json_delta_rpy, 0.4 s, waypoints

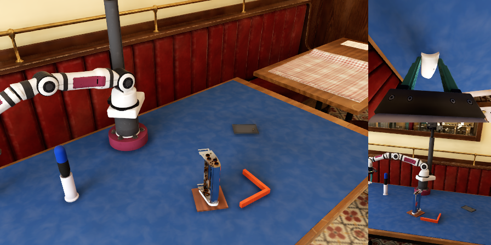R -411 -418 51, -13 -1 -99, 38 -92 -4, 44. Camera 354 -1134 804, -8 85 -52, 100 9 0

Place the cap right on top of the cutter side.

{"arm": {"position": {"x": 4.1, "y": -0.9, "z": 14.3}, "rotation": {"roll": 0.1, "pitch": 0.0, "yaw": 0.5}, "grip": 0.48}}
